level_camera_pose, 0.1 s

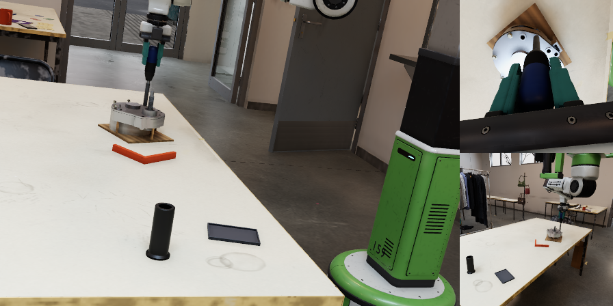R -206 323 2090, -1 100 -1, 97 1 26, 34. Base. Camera 553, 5 27 96, 99 -17 0
R449581772499600499597501526034 B500500500

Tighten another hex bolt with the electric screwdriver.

R449581773500600499597500525000
